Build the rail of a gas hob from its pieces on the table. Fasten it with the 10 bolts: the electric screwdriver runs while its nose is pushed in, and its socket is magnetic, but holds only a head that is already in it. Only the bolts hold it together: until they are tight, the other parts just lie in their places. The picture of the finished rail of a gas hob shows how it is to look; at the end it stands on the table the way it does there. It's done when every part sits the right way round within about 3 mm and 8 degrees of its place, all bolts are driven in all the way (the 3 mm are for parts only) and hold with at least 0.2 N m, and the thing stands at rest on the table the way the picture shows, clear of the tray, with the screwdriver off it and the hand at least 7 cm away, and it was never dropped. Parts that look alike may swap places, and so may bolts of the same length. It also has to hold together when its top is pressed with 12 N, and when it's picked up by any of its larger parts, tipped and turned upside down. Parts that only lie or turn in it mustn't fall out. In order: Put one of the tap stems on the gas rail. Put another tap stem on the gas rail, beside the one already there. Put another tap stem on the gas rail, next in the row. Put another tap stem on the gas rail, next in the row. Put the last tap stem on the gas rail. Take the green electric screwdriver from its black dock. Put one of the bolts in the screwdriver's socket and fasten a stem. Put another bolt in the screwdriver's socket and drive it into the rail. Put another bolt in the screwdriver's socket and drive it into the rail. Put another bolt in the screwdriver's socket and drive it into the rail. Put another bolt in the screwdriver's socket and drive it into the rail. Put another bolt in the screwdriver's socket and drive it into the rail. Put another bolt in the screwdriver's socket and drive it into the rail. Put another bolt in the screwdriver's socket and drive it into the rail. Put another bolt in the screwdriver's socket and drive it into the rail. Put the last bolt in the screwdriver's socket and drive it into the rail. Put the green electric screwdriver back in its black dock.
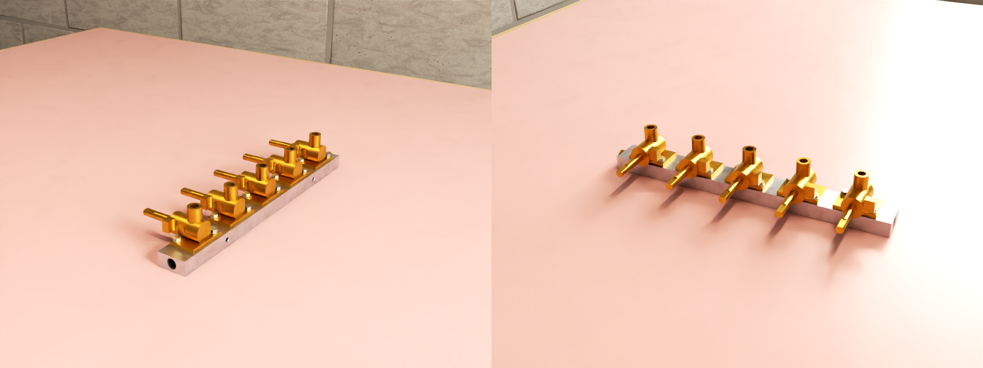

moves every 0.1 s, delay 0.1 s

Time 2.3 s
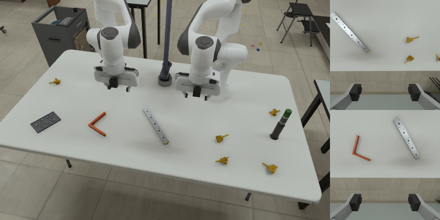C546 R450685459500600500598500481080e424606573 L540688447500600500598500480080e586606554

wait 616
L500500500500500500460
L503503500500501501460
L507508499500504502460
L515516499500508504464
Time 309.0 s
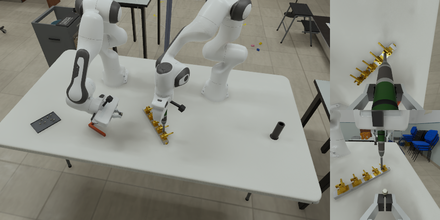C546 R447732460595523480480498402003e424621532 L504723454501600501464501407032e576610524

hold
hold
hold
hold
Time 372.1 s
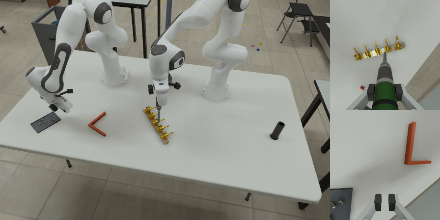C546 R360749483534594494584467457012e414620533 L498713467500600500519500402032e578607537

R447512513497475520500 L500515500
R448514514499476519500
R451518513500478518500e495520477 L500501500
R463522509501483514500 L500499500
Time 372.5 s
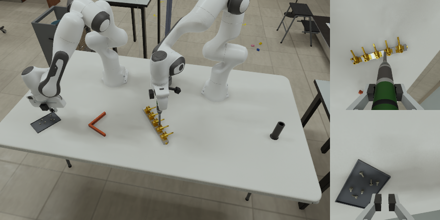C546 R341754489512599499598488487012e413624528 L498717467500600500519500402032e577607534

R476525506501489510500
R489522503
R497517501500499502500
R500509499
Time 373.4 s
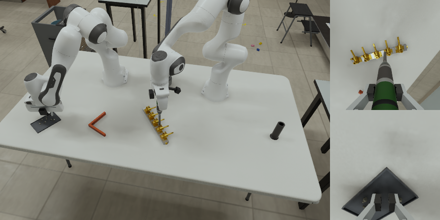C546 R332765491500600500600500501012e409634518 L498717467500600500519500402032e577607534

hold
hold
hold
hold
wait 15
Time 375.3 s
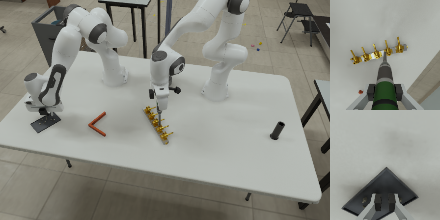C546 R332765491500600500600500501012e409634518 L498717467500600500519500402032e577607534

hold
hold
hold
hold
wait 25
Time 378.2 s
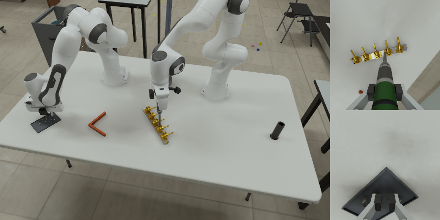C546 R332765491500600500600500501012e409634518 L498717467500600500519500402032e577607534

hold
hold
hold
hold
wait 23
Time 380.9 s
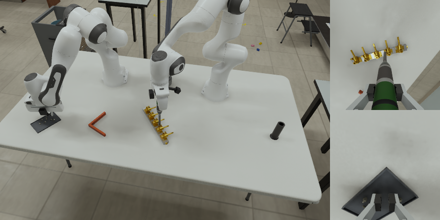C546 R332765491500600500600500501012e409634518 L498717467500600500519500402032e577607534

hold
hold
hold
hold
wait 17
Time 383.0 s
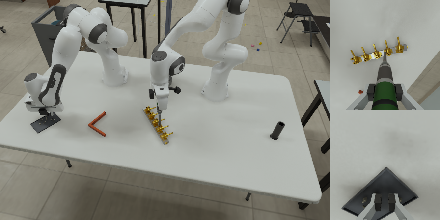C546 R332765491500600500600500501012e409634518 L498717467500600500519500402032e577607534

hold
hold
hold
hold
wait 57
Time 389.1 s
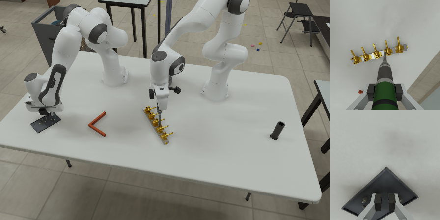C546 R332765491500600500600500501012e409634518 L498717467500600500519500402032e577607534

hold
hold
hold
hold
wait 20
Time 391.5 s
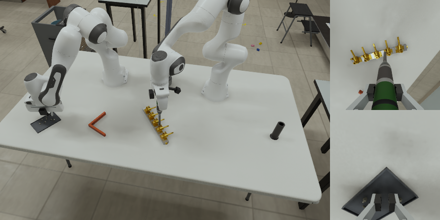C546 R332765491500600500600500501012e409634518 L498717467500600500519500402032e577607534

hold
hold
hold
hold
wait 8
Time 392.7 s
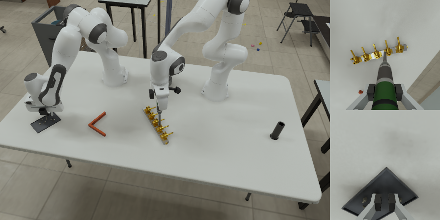C546 R332765491500600500600500501012e409634518 L498717467500600500519500402032e577607534

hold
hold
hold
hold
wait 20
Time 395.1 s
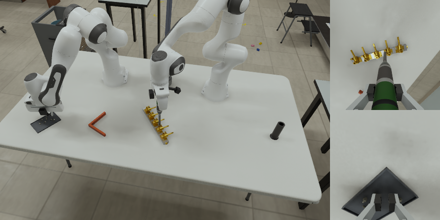C546 R332765491500600500600500501012e409634518 L498717467500600500519500402032e577607534

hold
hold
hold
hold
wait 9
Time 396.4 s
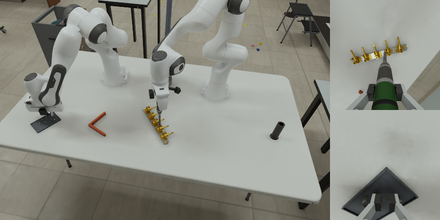C546 R332765491500600500600500501012e409634518 L498717467500600500519500402032e577607534

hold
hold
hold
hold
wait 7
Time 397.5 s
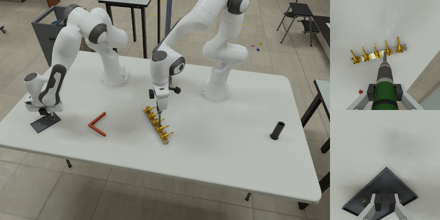C546 R332765491500600500600500501012e409634518 L498717467500600500519500402032e577607534

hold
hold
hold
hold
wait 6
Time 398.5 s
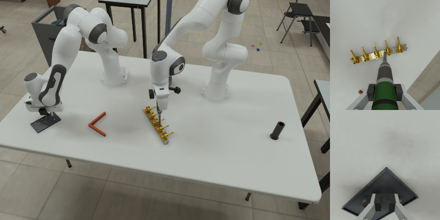C546 R332765491500600500600500501012e409634518 L498717467500600500519500402032e577607534

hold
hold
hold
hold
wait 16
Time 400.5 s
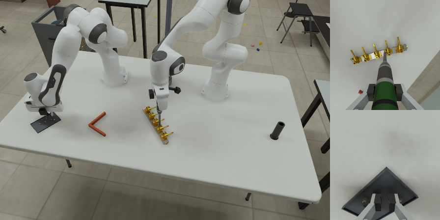C546 R332765491500600500600500501012e409634518 L498717467500600500519500402032e577607534

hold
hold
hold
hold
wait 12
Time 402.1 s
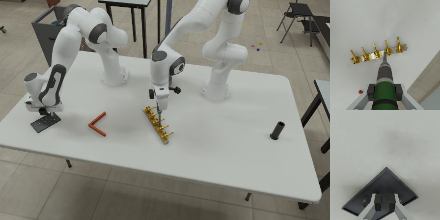C546 R332765491500600500600500501012e409634518 L498717467500600500519500402032e577607534

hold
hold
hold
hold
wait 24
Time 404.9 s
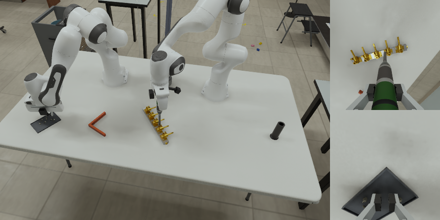C546 R332765491500600500600500501012e409634518 L498717467500600500519500402032e577607534

hold
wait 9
R499499499500499500500 L499500500
R497497497500497500500 L499501499
R494497492500494500503 L499502499
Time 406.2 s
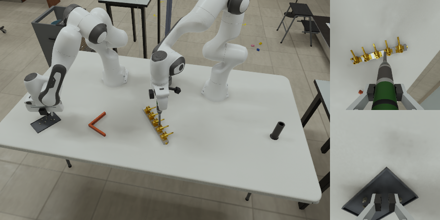C546 R332765491501600500600499502012e409634518 L498717467500600501519500402032e577607534

R491497485500491500500 L499502499
R491500485500490500495 L500503500
R494503490500494500500 L500503501
R497505497500497500500 L500503501
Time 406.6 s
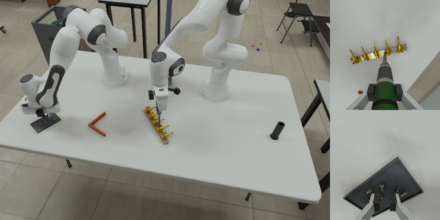C546 R328764486500600500599499513014e407635517 L498718467500600500519500402032e577608533

L500502500
L500502500
L500501500
L500501500
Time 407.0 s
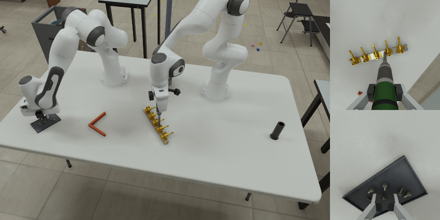C546 R328765485501600501599499516009e406636516 L498719467500600500519500402032e576608532

L500501500
hold
hold
hold
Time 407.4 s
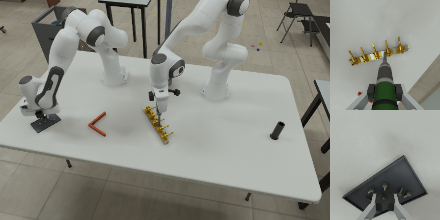C546 R328765485500600500599499516009e406636516 L498720467500600500519500402032e576608532

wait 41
R500500499
R500503499500499500500 L500501500
R500506500500498500500 L500503500
R500508501 L500504500
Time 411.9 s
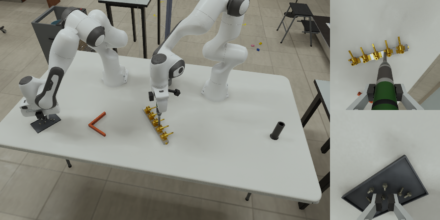C546 R328766485501600501599499517009e406636516 L498721467500600500519500402032e576608531

R500507500 L500504500
R500505500 L500504499
R500503500 L501505500
R500502500 L501504500
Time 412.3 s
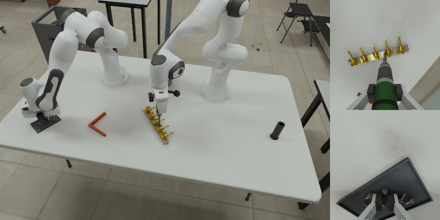C546 R328768485500600501598499518009e405638515 L498722467501600501519501402032e576608530

R500502500
L500504500
R500501500e502502498
hold
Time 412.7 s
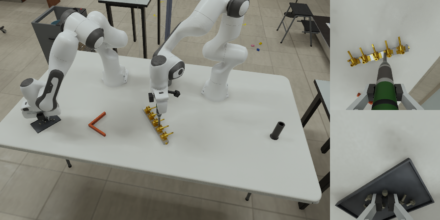C546 R328769485500600500598499518009e405639515 L498722467500600501519501402032e576608530

hold
hold
R500500500500500500491
hold
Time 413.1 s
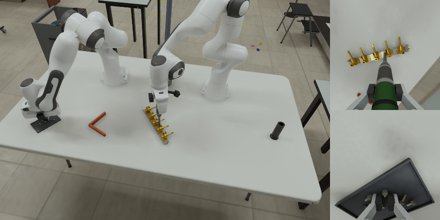C546 R328769485500600500598499518009e405639514 L498722467501600501519501402032e576608530

hold
hold
hold
hold
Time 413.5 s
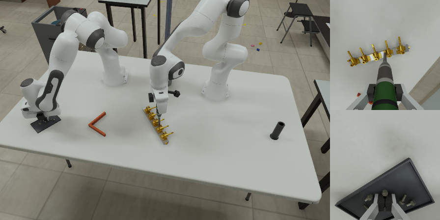C546 R328769485500600500598499518003e405639514 L498722467500600501519501402032e576608530

hold
L500503501
hold
hold
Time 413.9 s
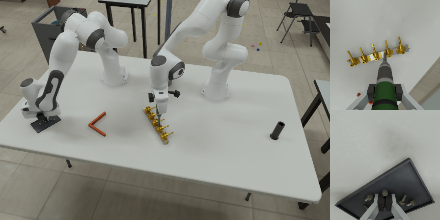C546 R328769485500600500598499518003e405639514 L498722467500600501519501402032e576608530

L501504500
hold
hold
hold
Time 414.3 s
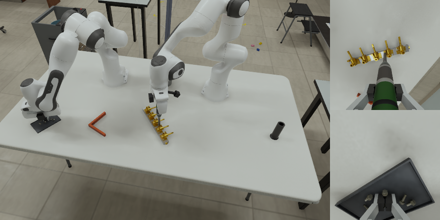C546 R328769485500600500598499518003e405639514 L498723467500600501519501402032e576608529

hold
hold
hold
hold
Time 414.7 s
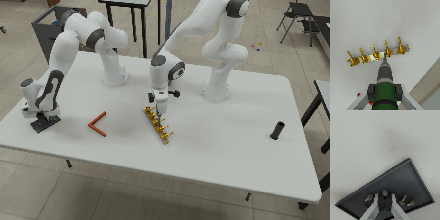C546 R328769485500600500598499518003e405639514 L498723467500600501519501402032e576608529

hold
L501504501
hold
hold
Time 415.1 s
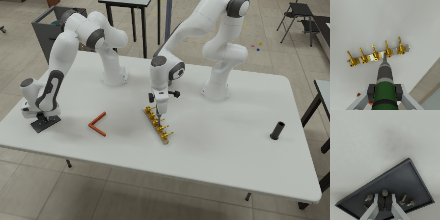C546 R328769485500600500598499518003e405639514 L498723467500600500519500402032e576608529

hold
hold
hold
hold
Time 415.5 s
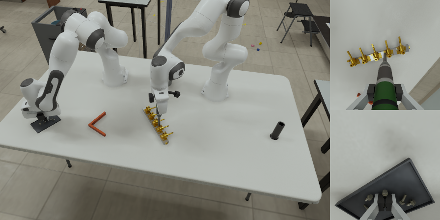C546 R328769485500600500598499518003e405639514 L498723467500600501519501402032e576608529

hold
L501504500
hold
hold
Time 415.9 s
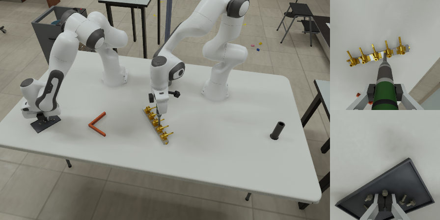C546 R328769485500600500598499518003e405639514 L498723467500600501520501402032e576608529

hold
hold
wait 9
L501500500
L500497500
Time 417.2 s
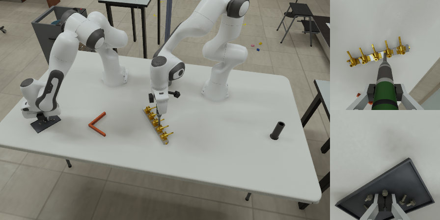C546 R328769485500600500598499518003e405639514 L498723467500600501519501402032e576608529

L500493501
L500489500
L500485500
L500483500
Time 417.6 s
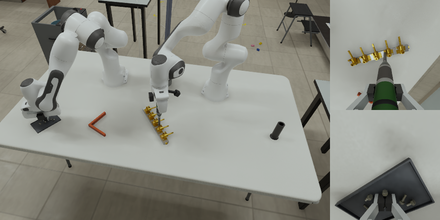C546 R328769485500600500598499518003e405639514 L498721467500600500519500402032e576608531

L500482500
L500483500
L500485500
L500487500
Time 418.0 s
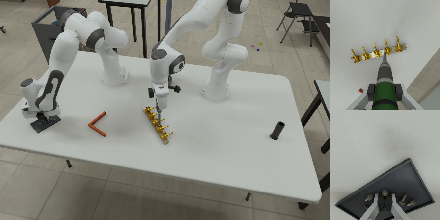C546 R328769485500600500598499518003e405639514 L498714467500600500519500402032e577607536

L500491500
L499494500
hold
L500498500
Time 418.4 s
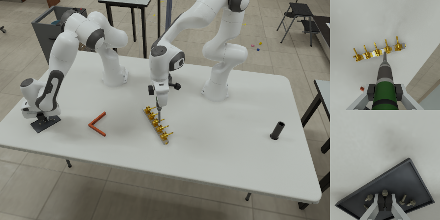C546 R328769485500600500598499518003e405639514 L498710467500600500519500402032e578607538

hold
hold
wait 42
R500498500
R500492500
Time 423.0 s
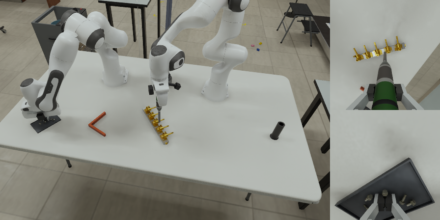C546 R328769485500600500598499518003e405639514 L498710467500600500519500402032e578607538

R503484499500501499500
R510476498499504497500
R520472496499509494500
R536474493500516489500e515477519
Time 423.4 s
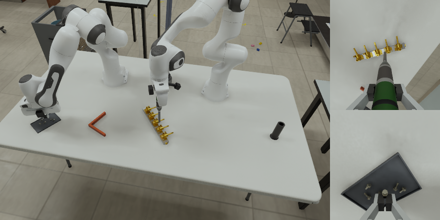C546 R332760484505600499599495511003e408632520 L498710467500600501519501402032e578607538

R549480491500521484500
R555485489501523482500
R555487489503524481500
R556488488504523480500e506488514
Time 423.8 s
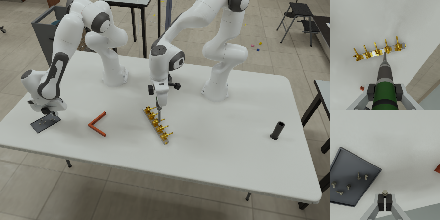C546 R351753480524597495595475482003e412625526 L498710467500600501519500402032e578607538

R556488489505523479500
R557488488507523479500
R557488489509522479500
R557489489510520479500
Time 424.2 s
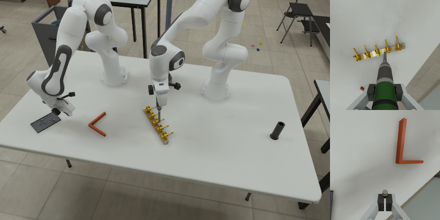C546 R374748475549587490572454448003e414620533 L498710467500600501519500402032e578607538

R556488489511520479500e505496505
R556488489512519478500
R555488489513518478500
R555488489514517478500
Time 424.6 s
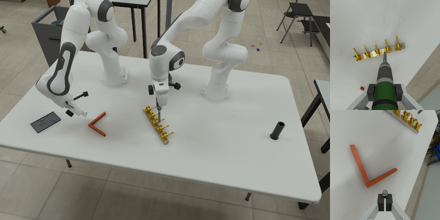C546 R400742470572568486533449421003e416618536 L498710467500600500519500402032e578607538

R556488489516516478500
R555488489517514478500
R554488489517513477500
R554488489518512477500e511506491
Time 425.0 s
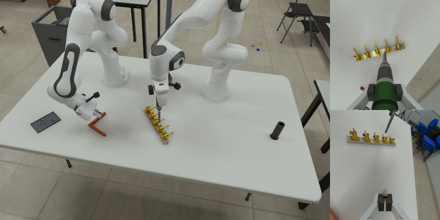C546 R421738466585550484504463407003e418618536 L498710467500600500519500402032e578607538

R553489489518510478500
R550489490517508479500
R541490492515506482500
R528493495510504488500
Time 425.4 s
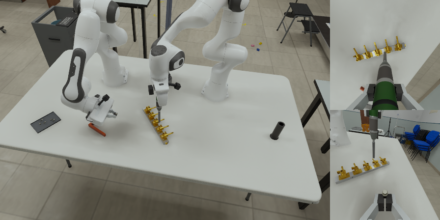C546 R442733461594527481483491402003e422620533 L498710467500600500519500402032e578607538

R516496497506502493500
R507498498
R502500499
hold
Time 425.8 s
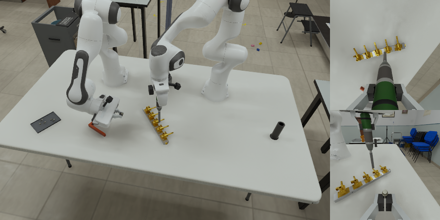C546 R448732460596520481480500402003e423621531 L498710467500600500519500402032e578607538

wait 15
L500498500
L500493500
L497487500500501500500
L488481498500505500500
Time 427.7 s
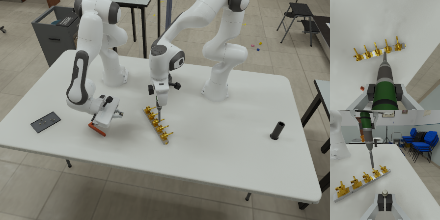C546 R448732460596520481480500402003e423621531 L498709467500600501519501402032e578607539

L478477497500509500500
L466473496500514500500
L458471495500517500500
L455473494500518500500
